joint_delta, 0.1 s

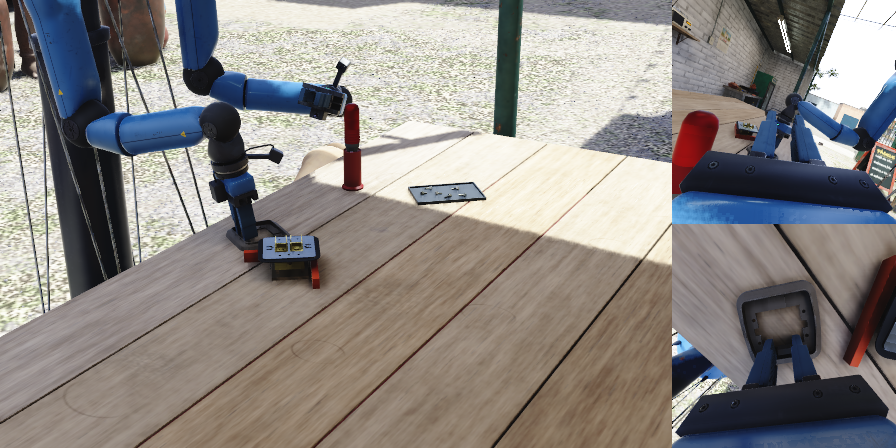R joints -5 2 102 8 -98 127, 467 -148 23, 9 14 -99, 86 -51 0, 24. L joints 29 -7 92 107 -101 101, 417 161 202, 29 -91 31, -95 -23 21, 24. Torso joints 660. Base. Camera 1514 -1451 740, -50 77 -39, 84 53 -2

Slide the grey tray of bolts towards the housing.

R500499505500497501508 L501500501500499501500 B500500500
